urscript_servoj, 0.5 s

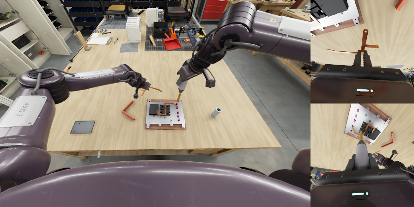R joints 117 47 -102 113 -72 6 128, 513 -135 366, 32 19 -93, -50 87 0, 36. L joints 85 25 -108 74 -38 -15 114, 676 70 154, 52 -20 -83, 37 93 0, 7. Torso joints 786. Base. Head 0 55. Camera 130 -1 726, 57 0 -82, 0 -100 0
servoj([2.0337, 0.8262, -1.7741, 1.9808, -1.2637, 0.1042, 2.2402]) # right
rq_move(172) # right
servoj([1.4765, 0.4303, -1.8819, 1.2900, -0.6691, -0.2655, 1.9928]) # left
rq_move(239) # left
set_torso([0.786])
set_base([0.000, 0.000, 0.0000])
set_head([-0.0016, 0.9590])

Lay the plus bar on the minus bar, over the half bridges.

servoj([2.0351, 0.8274, -1.7727, 1.9826, -1.2646, 0.1048, 2.2419]) # right
rq_move(255) # right
servoj([1.3495, 0.1648, -1.8312, 1.2841, -0.8375, -0.6302, 2.4227]) # left
rq_move(255) # left
set_base([0.000, 0.000, 0.0004])
